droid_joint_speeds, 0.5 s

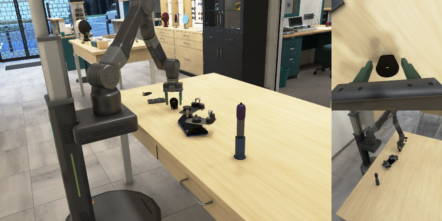R joints -24 52 99 -2 32 -26, 485 115 43, -3 -4 -100, 79 -61 0, 70. Torso joints 480. Base. Camera -254 -1373 619, 39 85 -35, 90 -44 -7

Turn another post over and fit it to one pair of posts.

[-0.14, 0.24, -0.39, -0.29, 0.80, 0.34, 0.37, 0.000, 0.000, 0.000, 0.000]
